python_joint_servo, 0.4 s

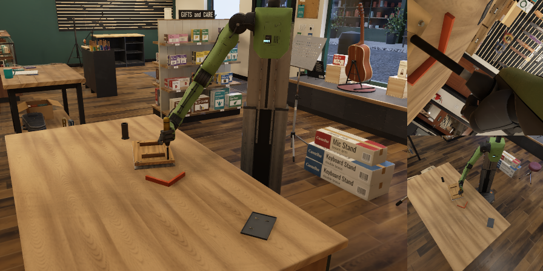R joints -3 32 42 48 -58, 458 -507 154, 80 -60 -5, 60 80 -3, 0, tips 35 65 102, 20 39 66, 5 38 66, -10 36 60. Torso joints 890. Base. Camera 1971 -27 750, -93 -15 -34, -17 99 1
arm.servo_j([-0.053, 0.562, 0.734, 0.833, -1.004])
arm.gripper.move(0.000)
arm.move_thumb(0.035, 0.065, 0.102)
arm.move_index(0.020, 0.039, 0.066)
arm.move_middle(0.005, 0.038, 0.066)
arm.move_ring(-0.010, 0.036, 0.060)
torso.move(0.890)
base.move(0.000, 0.000, 0.000)

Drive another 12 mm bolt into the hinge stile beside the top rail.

arm.servo_j([-0.060, 0.564, 0.742, 0.842, -1.015])
arm.move_index(0.021, 0.047, 0.058)
arm.move_middle(0.006, 0.046, 0.061)
arm.move_ring(-0.010, 0.044, 0.054)
